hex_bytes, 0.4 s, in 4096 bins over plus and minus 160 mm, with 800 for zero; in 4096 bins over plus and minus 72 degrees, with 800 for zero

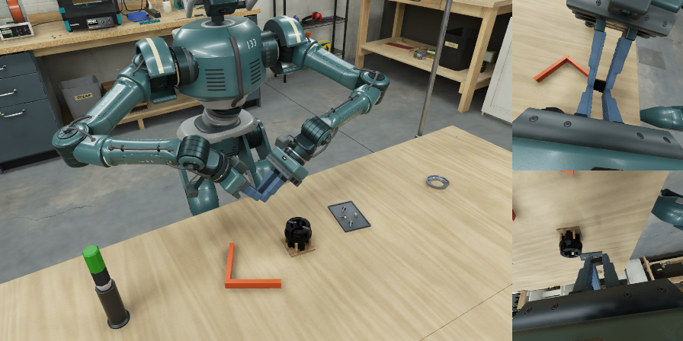R -34 569 746, 57 77 29, -46 1 89, 18. L -13 583 757, -68 64 -35, -46 0 89, 18. Base. Camera 721, -3 56 83, 100 5 0

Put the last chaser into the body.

7FC7F27D37FB80A7E7EB47FF8087C5800800800BAD800800800
